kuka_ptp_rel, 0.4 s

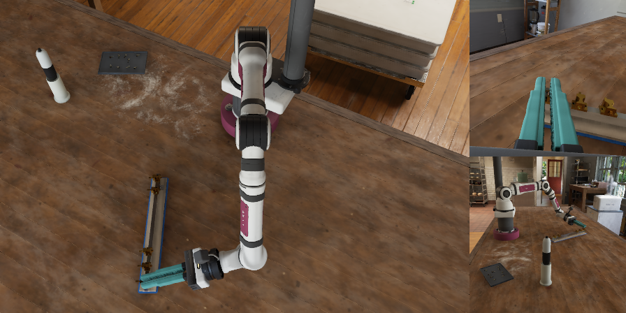R joints -28 76 73 -119 88 -57, 561 34 814, 61 -76 -21, -78 -63 0, 6. Camera 763 382 1848, -48 -27 -84, -49 87 -1

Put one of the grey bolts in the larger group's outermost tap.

PTP_REL {A1 0.13, A2 -0.19, A3 0.13, A4 1.05, A5 -1.33, A6 0.46}
GRIP(6.6)
